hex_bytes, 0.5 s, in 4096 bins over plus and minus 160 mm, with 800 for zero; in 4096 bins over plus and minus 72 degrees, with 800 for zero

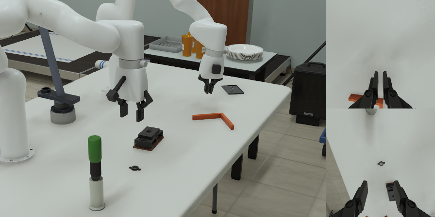R -87 575 1394, 0 100 0, -84 0 55, 54. L 213 706 2006, -10 100 1, 95 9 30, 9. Camera 786, 1 37 93, 100 -2 0

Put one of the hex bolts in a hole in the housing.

801800800800800800635B86CBC7D082181C46AE41
